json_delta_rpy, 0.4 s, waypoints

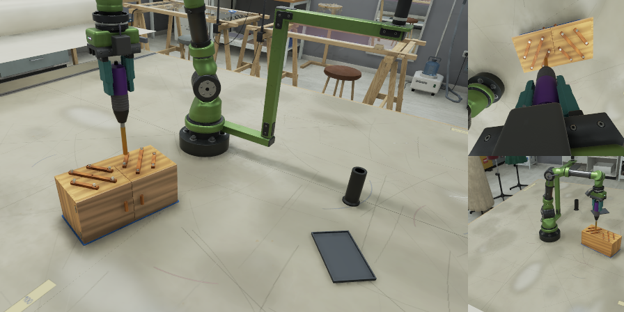R 363 20 1070, 1 2 -100, 95 -31 0, 37. Camera 879 607 1348, -75 -42 -51, -52 85 6

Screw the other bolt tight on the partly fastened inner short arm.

{"arm": {"position": {"x": -17.1, "y": -10.4, "z": 1.0}, "rotation": {"roll": -0.3, "pitch": 0.3, "yaw": -6.9}, "grip": 0.29}}
